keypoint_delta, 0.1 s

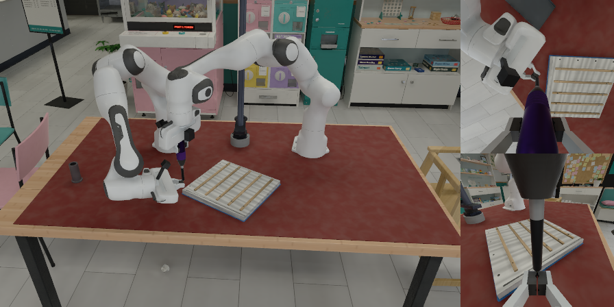R -195 864 1210, 92 16 36, 36 0 -93, 2. L -183 696 1212, -3 100 3, 53 -1 85, 35. Camera 973, 0 51 86, 100 0 0

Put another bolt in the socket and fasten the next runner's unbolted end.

R500500500502499496498499504 L500501499499500490501500513
